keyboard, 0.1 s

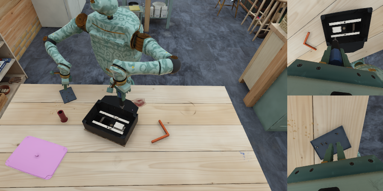R -559 1020 933, -23 97 -7, -32 0 95, 12. L -92 763 641, 0 100 0, -73 0 68, 27. Base. Camera 1083, 3 76 65, 100 -4 0

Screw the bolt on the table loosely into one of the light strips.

R> q8 L> x27
